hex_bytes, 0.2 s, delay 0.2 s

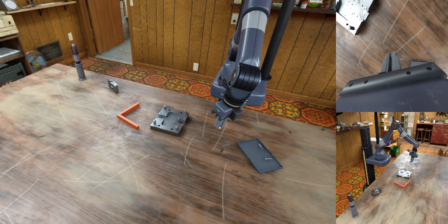R 202 474 558, -14 97 19, 83 1 56, 6. Base. Camera 1318, 1 60 80, 100 -2 0

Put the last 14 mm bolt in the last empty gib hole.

97E73E83B86369874AFFF800800800
